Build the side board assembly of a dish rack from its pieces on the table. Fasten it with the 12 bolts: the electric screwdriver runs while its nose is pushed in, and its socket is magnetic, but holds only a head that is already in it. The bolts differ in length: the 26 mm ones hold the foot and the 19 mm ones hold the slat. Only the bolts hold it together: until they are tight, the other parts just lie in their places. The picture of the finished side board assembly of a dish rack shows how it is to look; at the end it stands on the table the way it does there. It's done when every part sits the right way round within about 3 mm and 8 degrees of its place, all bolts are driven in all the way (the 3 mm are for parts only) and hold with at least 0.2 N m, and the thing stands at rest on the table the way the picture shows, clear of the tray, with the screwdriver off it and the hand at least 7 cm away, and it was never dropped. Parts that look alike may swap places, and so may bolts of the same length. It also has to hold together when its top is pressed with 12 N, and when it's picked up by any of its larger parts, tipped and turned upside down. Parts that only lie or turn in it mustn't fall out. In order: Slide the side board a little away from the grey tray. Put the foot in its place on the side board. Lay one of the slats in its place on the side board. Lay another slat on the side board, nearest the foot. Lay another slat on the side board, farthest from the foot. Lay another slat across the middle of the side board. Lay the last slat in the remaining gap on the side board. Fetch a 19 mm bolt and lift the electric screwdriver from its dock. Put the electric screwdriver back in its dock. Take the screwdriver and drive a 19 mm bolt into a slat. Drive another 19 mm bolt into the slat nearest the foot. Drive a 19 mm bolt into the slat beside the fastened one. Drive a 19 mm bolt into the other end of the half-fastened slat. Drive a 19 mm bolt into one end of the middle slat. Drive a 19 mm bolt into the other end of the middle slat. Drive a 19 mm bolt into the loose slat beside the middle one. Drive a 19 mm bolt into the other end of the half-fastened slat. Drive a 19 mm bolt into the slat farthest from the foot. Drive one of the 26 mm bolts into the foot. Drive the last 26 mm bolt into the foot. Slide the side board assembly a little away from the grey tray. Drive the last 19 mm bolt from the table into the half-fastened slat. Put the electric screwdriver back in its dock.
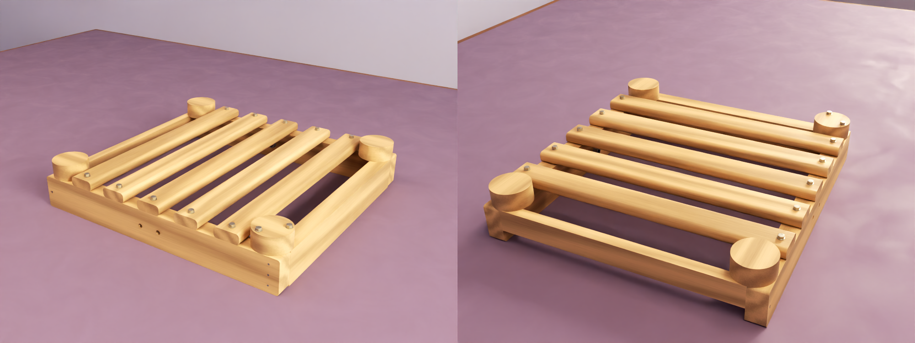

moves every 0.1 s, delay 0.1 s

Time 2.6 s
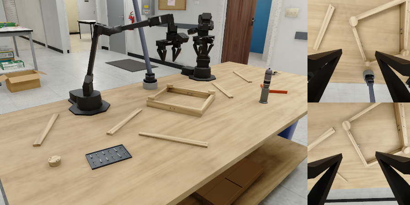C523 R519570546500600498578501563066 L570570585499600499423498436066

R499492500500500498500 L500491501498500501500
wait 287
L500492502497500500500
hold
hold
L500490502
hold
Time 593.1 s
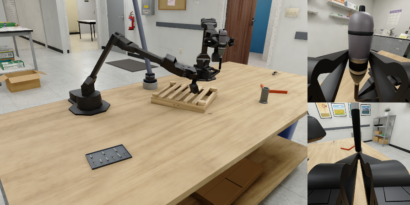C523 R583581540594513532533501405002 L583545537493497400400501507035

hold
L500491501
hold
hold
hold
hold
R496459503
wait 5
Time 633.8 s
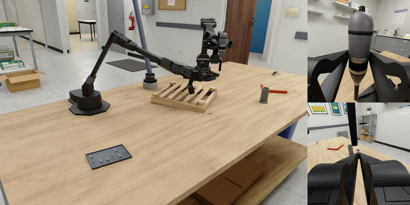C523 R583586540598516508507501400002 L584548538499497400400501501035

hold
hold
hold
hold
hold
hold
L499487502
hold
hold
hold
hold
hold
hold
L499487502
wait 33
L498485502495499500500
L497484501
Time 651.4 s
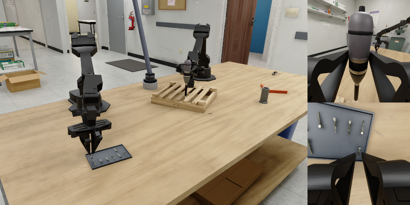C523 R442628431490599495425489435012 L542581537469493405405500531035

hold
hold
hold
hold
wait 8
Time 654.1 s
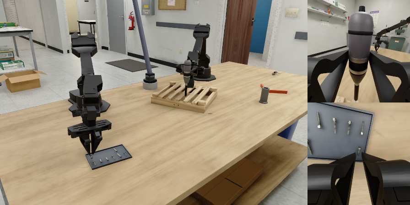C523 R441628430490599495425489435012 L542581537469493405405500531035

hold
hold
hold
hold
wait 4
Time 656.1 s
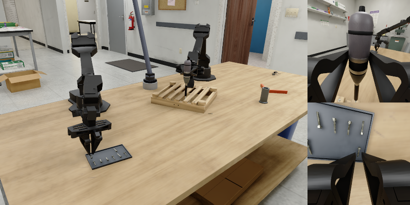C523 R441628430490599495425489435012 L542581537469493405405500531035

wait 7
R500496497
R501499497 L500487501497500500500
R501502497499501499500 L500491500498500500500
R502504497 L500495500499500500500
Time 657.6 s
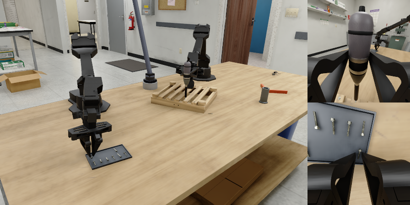C523 R442630430490599495424489436012 L542584537469495405405501531035

hold
R501500498499501499488
hold
R503500499
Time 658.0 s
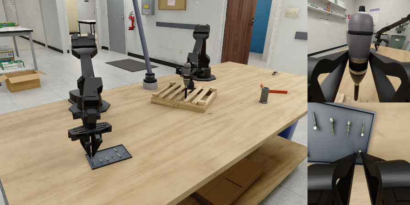C523 R441631430490599494424489436003 L542584537469495405405501531035

hold
hold
hold
R505501501
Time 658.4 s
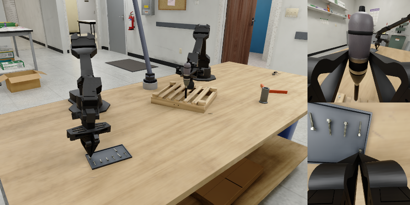C523 R441630429490599494424489436000 L542584537469495405405501531035

R501490496497500499500 L500483500497500501500
hold
hold
hold
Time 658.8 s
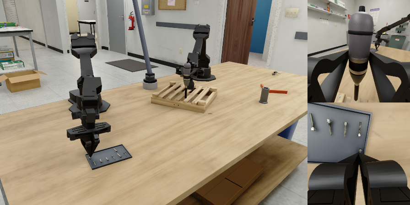C523 R441630429490599494424489436000 L542585537469496405405501531035

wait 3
L500477500495500502500
L500472500494500502500
L500470500
hold
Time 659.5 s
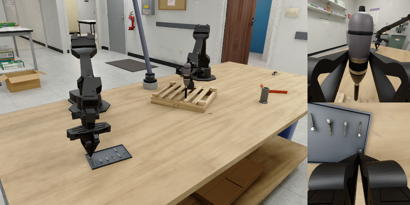C523 R441630429490599494424489437000 L542585537469496405405501531035

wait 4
R501490496
R501488495
R501487495
hold
hold
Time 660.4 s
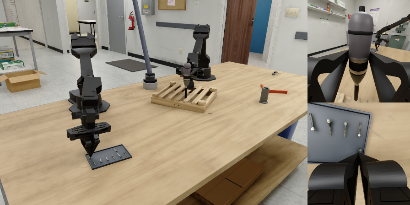C523 R441630429490599494424489437000 L542584537469496405405501531035

hold
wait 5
R501485494496500499500 L500473500
R502476494495500499500 L501482500495500502500
R502467494494500499514 L501490499497500501500
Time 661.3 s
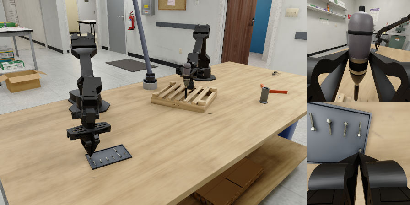C523 R441630429490599494424489437000 L542584537469495405405501531035

R503460494494500499506 L501495499
R504457494494500498507 L501498498
R506461495495499498500
R506471496496499498506
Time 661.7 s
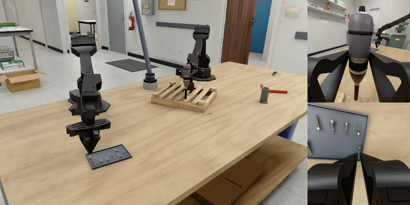C523 R441625430490599494424488437009 L542586537469495405405501531035

R505489498498499499500
R503503499499500500500 L501490499498500502500
R502507499 L501491499
R502509499499500500500 L501492499498499501500
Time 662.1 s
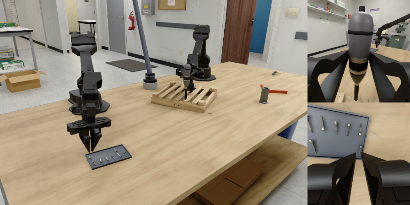C523 R442626430490599494424488436011 L542586537469495405405501531035

hold
L500493499498500500500
hold
hold
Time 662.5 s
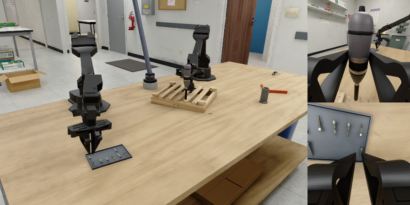C523 R442628430490599494424489436011 L542586536469495405405501531035

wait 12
R501498499
hold
hold
hold
hold
hold
hold
hold
hold
hold
hold
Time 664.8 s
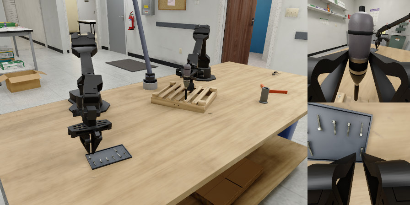C523 R442628430490599494424489436011 L542586536469495405405501531035

hold
hold
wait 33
R499497496497505500500 L500497500499500500500
R497498494496511500500 L500502500500500499500
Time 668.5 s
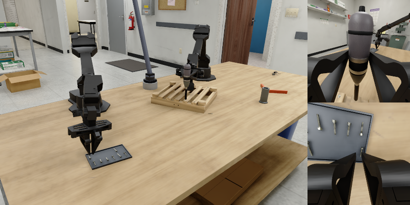C523 R442628430490599494423488437011 L542586536469495405405501531035

R497498494496511500500 L500504500501500499500
hold
L500505500
L500506500
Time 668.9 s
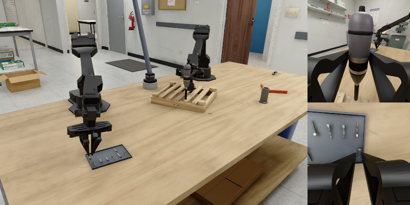C523 R441628429489599493418487445011 L542586536469495405405501531035

R499497497498501500500 L500507500502500499500
L500507500
L500508500
L500508500
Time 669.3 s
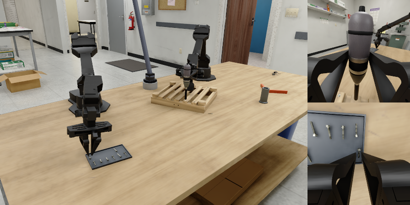C523 R441628429489599492417487445011 L542587536469496405405501531035

L500509500502500499500
L500510500
L500510500
hold
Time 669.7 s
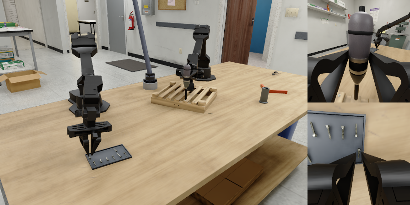C523 R441628429489599492417487445011 L542587536469496405405501531035

hold
hold
L500510500502500499500
hold
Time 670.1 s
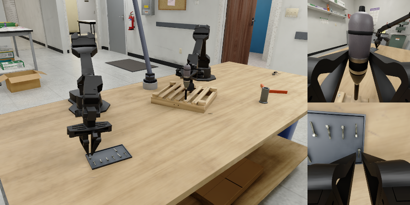C523 R441628429489599492417487445011 L542587536469496405405501531035

hold
hold
hold
hold
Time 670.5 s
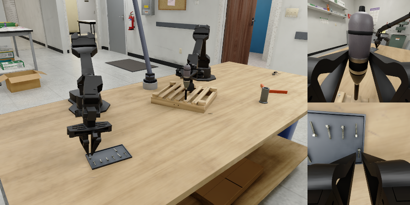C523 R441628429489599492417487445011 L542587536469496405405501531035

L500510500
R500496498
hold
hold
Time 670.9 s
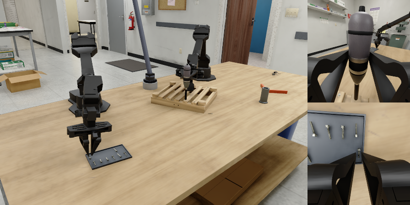C523 R441629429489599492417487445011 L542587536469496405405501531035

hold
L500509500502500499500
hold
hold
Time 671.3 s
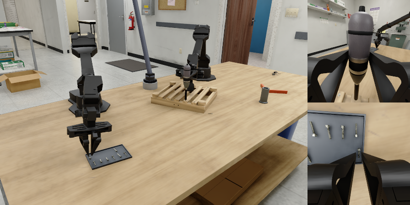C523 R441629429489599492417487445011 L542587536469496405405501531035

L500510500
hold
hold
hold
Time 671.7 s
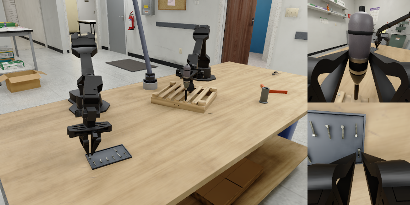C523 R441629429489599492417487445011 L542587536469496405405501531035

hold
hold
hold
hold
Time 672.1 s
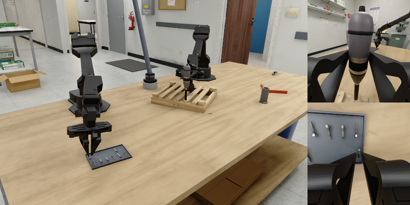C523 R441629429489599492417487445011 L542588536469496405405501531035

L500510500502500499500
hold
hold
hold
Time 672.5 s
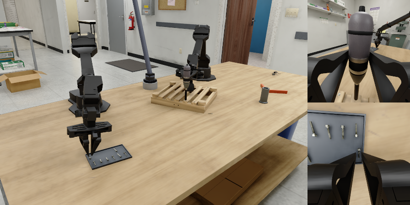C523 R441629429489599492417487445011 L542588536469496405405501531035

hold
hold
hold
hold
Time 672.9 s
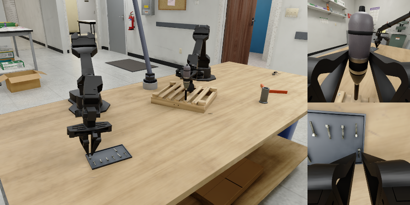C523 R441629429489599492417487445011 L541588536469496405405501531035

hold
hold
L500509500
L500510500502500499500
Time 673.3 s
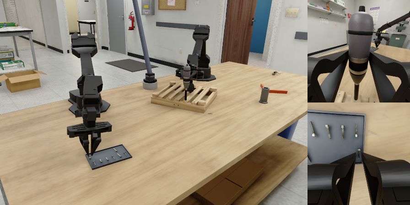C523 R441629429489599492417487445011 L541588536469496405405501531035

hold
hold
hold
hold
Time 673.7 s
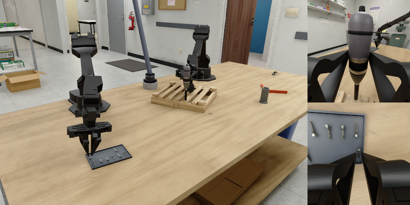C523 R441629429489599492417487445011 L541588536469497405405501531035

L500510500
hold
L500510500503500499500
L500511500
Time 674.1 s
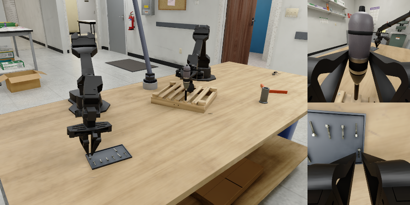C523 R441629429489599492417487445011 L541588536469497405405501531035

hold
hold
hold
hold
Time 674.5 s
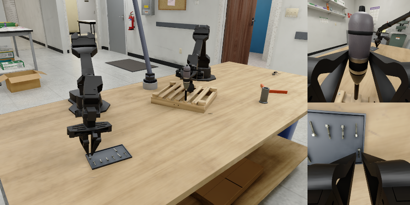C523 R441629429489599492417487445011 L541588536469497405405501531035

hold
hold
hold
hold
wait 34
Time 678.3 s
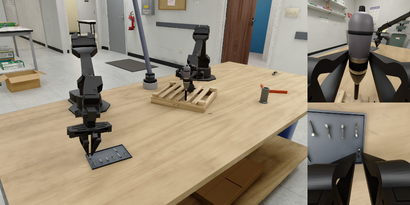C523 R441629429489599493417487445011 L541589536469497405405501531035

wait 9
L500510501
hold
R500495498 L500507501501500499500
R500497498499501499500 L501497500499500500500
R501500498499502499500 L502488500497499502500
R501501498499503499500 L504487500497499504500
R501503498499503499500 L507487499498498507500
R501503498499503499500 L512488497500498511500
R501502498499503499489 L516488495502498515500
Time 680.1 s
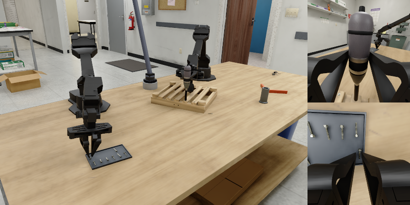C523 R441630429490599493416487447011 L543588536470495405405497530035

L520489492504498519500
L522489491505498521500
L522490490505499522500
L522484490504499522500
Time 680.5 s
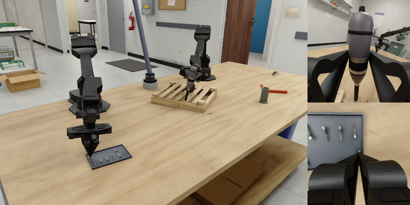C523 R441630429490599493415487449000 L549589534473496404407477527035

L518466493500500520500
R501490496497500499500 L494482502495500496500
hold
hold
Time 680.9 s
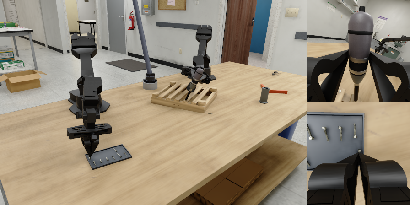C523 R441630429490599492415487449000 L551589533474497404408471526035

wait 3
L496482502
L498477501495501500500
L499472500494500502500
L500470499
hold
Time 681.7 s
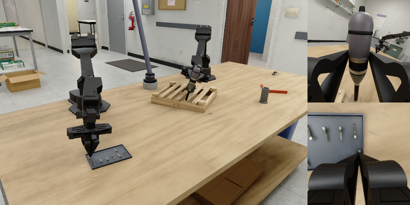C523 R441630429490599492415487449000 L550589533474496404407474527035

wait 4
R501489496
R501488495
R501487495
hold
hold
hold
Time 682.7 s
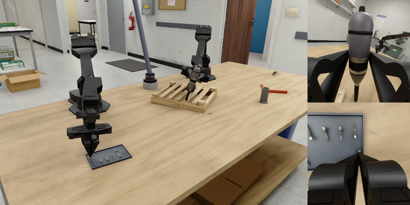C523 R441630429490599492415487449000 L551588533474496404407474526035

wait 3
R501487494496500499500
R501480494
R502471493495500499514
R502464494495500499506
R503458494495500499506
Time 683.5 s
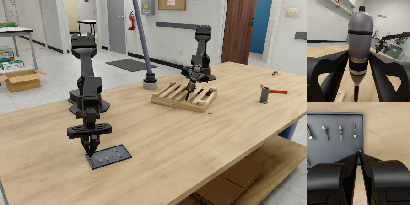C523 R441629429489599493415488449003 L551588533474496404407474526035

R503465495496501500500
R502479496499501501506
R502491497500501501500
R501499497
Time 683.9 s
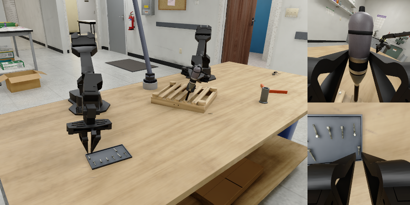C523 R441625429488599495414487450012 L551588533474496404407474526035

R501505498
R502505497
R502503498
hold
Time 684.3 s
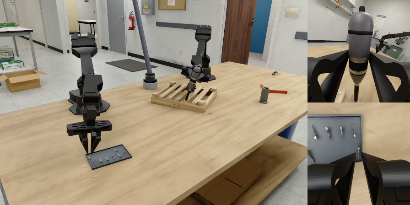C523 R441627429488599495414487450012 L551588533474496404407474526035

hold
R501499499
hold
hold
hold
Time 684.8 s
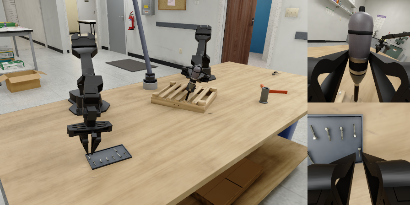C523 R441628429488599495414487450012 L551588533474496404407474527035

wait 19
R500499498499501500500
R500503498
R500505498499501501500
R500505498
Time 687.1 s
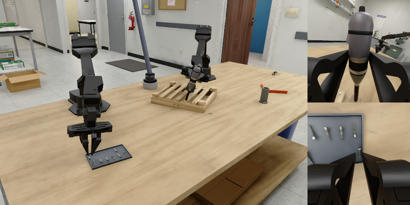C523 R441629429488599495414487451012 L551588533474496404407474527035

R500504498500501501500
R500503499
hold
R501500499499500500488
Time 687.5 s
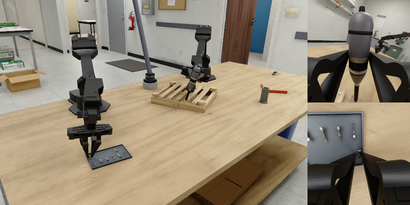C523 R441630429487599495414486451012 L551588533474496404407474527035

hold
hold
hold
hold
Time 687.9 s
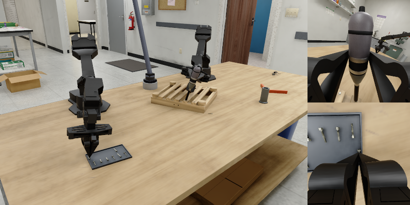C523 R441630428487599495414486451000 L551588533474496404407474527035

R501490496497500499500 L500483500497500501500
hold
hold
hold
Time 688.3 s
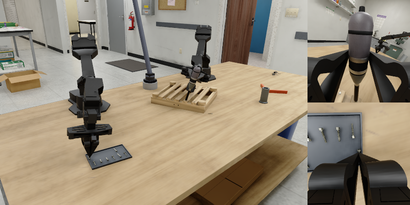C523 R441630428487599495414486451000 L551588533474496404407474526035

hold
hold
hold
L500479500496500501500
L500474500495500502500
L500470500494500502500
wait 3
